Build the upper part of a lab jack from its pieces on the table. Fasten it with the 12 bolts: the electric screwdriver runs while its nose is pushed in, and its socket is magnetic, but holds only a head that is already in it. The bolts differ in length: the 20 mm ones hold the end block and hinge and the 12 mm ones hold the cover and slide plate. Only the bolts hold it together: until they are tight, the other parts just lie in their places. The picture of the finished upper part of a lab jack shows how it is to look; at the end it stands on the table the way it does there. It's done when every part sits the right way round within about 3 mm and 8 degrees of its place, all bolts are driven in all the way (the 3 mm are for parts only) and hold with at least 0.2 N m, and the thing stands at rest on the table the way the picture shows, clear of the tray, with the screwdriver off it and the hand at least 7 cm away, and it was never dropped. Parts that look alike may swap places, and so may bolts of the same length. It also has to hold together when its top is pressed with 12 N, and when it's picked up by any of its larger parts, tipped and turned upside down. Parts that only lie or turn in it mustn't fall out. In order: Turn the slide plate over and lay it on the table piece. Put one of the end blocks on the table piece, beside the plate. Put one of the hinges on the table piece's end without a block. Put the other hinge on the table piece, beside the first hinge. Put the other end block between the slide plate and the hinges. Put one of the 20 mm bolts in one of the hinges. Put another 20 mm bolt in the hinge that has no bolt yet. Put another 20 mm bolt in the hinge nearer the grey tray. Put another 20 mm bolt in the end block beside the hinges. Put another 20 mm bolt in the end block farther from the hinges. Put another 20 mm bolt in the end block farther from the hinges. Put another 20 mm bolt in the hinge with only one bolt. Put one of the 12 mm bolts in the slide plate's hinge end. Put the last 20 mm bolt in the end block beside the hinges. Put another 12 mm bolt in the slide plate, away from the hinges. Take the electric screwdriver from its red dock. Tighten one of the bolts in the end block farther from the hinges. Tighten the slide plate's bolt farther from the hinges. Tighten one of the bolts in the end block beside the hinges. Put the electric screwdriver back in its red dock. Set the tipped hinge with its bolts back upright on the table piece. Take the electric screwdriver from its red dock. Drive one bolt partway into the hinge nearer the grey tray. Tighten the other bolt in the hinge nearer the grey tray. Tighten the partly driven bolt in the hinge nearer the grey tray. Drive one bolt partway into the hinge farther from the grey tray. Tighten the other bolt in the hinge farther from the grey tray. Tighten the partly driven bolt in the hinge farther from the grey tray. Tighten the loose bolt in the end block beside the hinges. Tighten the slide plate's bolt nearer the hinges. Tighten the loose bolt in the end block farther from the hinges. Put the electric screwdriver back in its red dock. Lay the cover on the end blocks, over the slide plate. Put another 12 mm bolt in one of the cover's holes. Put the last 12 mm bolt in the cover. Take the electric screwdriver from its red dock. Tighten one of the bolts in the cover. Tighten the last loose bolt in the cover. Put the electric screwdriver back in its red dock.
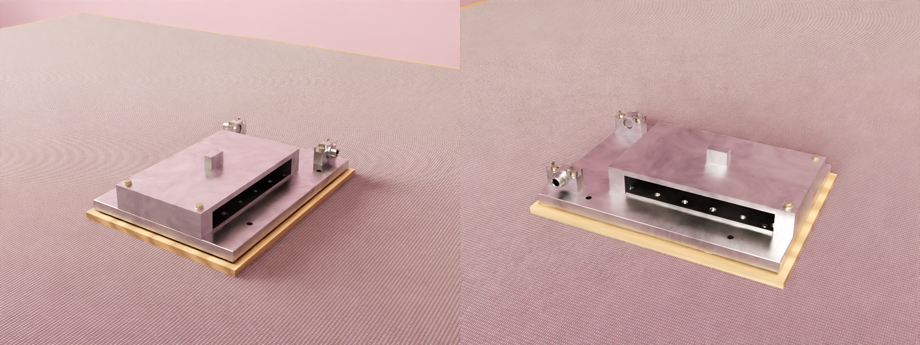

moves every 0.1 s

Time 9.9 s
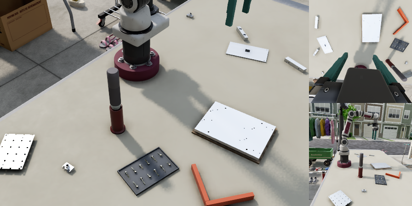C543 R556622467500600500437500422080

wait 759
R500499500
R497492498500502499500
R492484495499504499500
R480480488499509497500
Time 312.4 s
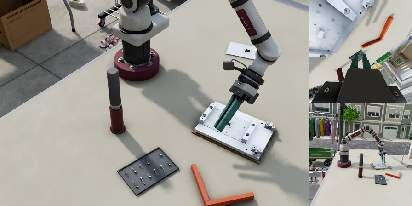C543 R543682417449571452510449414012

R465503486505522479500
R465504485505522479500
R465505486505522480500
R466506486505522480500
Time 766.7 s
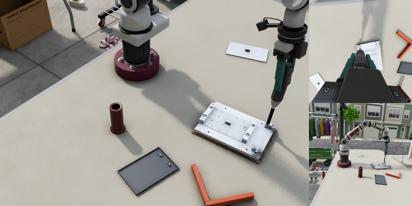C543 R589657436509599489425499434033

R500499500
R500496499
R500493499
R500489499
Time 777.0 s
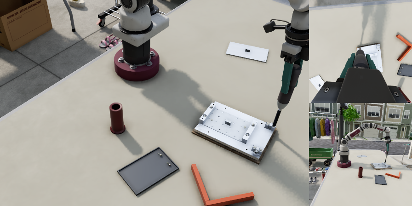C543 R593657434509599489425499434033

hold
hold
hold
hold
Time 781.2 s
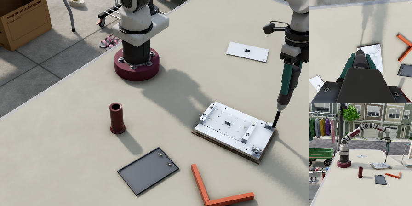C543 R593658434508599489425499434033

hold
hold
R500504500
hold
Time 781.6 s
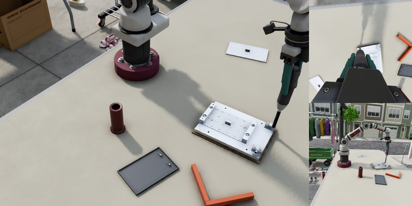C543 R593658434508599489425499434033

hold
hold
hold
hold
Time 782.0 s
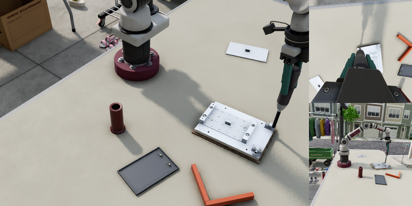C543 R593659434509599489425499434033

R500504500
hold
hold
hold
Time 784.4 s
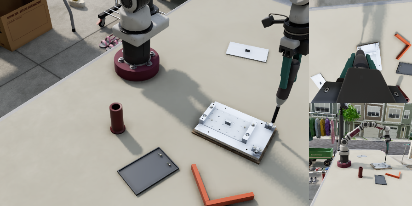C543 R591654435509599489425499434033

R491501506
R495503504
hold
hold
hold
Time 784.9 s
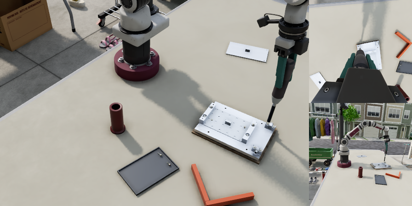C543 R589655436509599489425499434033

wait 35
R500501500
R501502500
R501502500
R500502500
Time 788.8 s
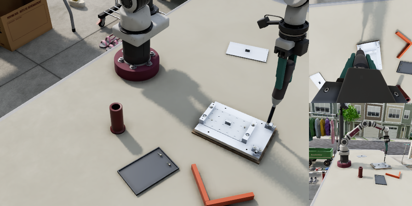C543 R589656436509599489425499434033

hold
hold
hold
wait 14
R499498500
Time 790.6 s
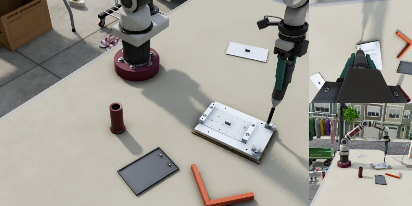C543 R589656436509599489425499434033

hold
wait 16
R500500500
R500502500
R500502501
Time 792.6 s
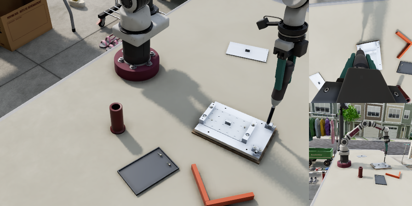C543 R589656436509599489425499434033

R500502501
R500503500
R501505499
R501505499
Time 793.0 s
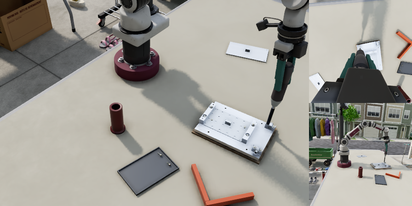C543 R589657436509599489425499434033

R500504499
R500504500
R500504500
hold
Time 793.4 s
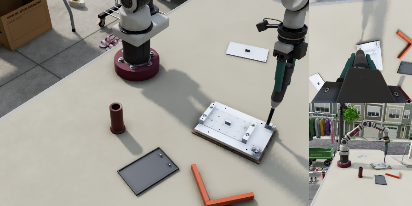C543 R589658436508599489425499434033

hold
hold
hold
hold
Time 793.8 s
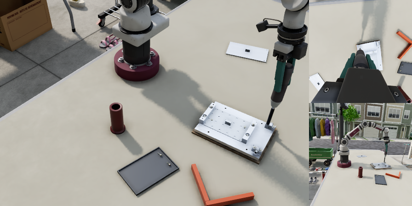C543 R589658436509599489425499434033

hold
R500502500
hold
hold
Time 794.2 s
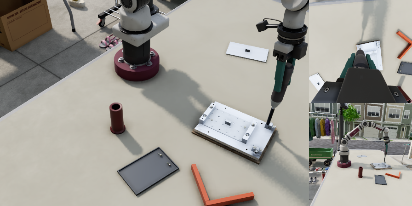C543 R589658436509599489425499434033

hold
hold
hold
hold
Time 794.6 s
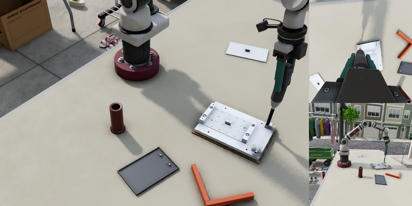C543 R589658436509599489425499434033

hold
hold
hold
hold
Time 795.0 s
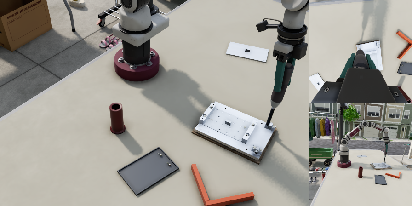C543 R589658436509599489425499434033

hold
hold
hold
hold
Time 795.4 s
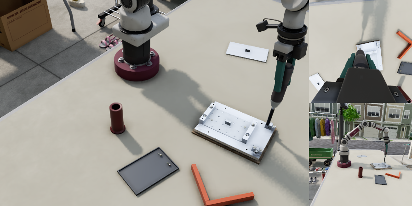C543 R589658436509599489425499434033

hold
hold
hold
hold
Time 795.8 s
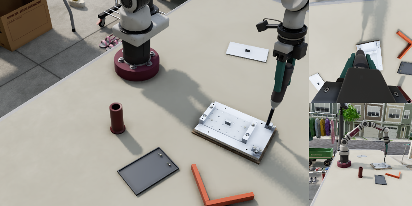C543 R589658436509599489425499434033

hold
R500503500
R500505500
R500506500
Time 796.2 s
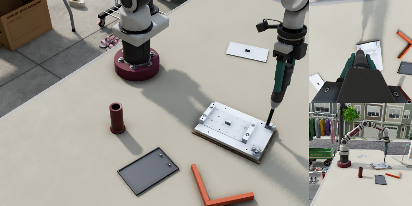C543 R589658436509599489425499434033

hold
hold
hold
hold
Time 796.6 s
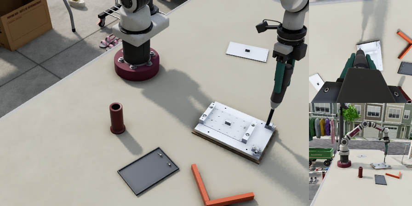C543 R589659436509599489425499434033

hold
hold
hold
hold
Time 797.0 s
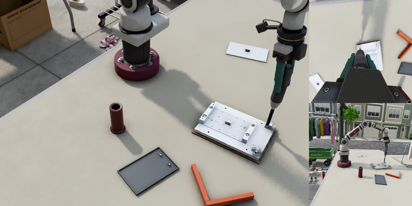C543 R589659436509599489425499434033

hold
R500501500
R500498499
R500495499
R500493500
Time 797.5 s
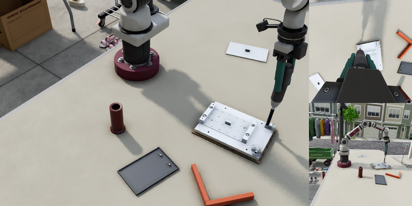C543 R589658436509599489425499434033

R499490500
R498487500
R492490500
R484493498
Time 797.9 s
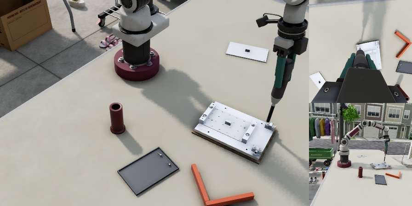C543 R588654436509599489425499434033

R478495497
R476496497
R480499498
R488502498
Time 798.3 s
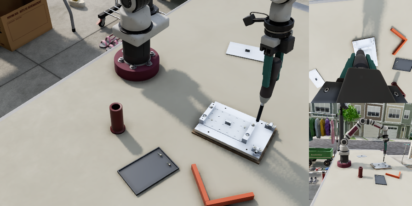C543 R578653435509599489425500434033

R494503499
hold
hold
hold
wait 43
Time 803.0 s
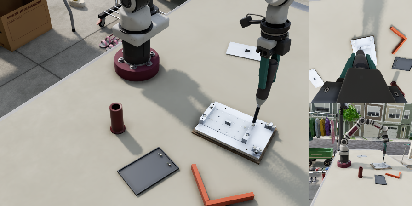C543 R577654435509599489425499434033

R500501499
R501502499
hold
R500500500
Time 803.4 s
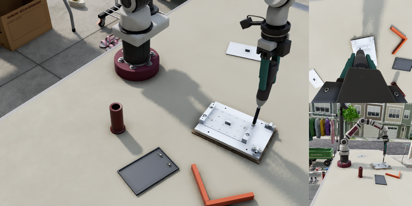C543 R577655434509599489425499434033

hold
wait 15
R500500500
R500502500
R500503500
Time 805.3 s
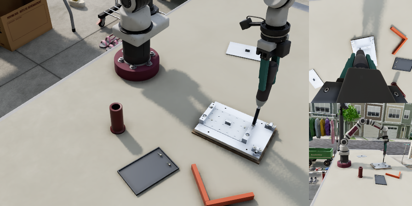C543 R577656434509599489425499434033

R500502501
R500502500
hold
R500503499
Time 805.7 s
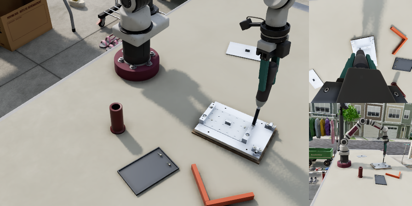C543 R577656434509599489425499434033

R500505500
R500506500
R500506500
R500505500
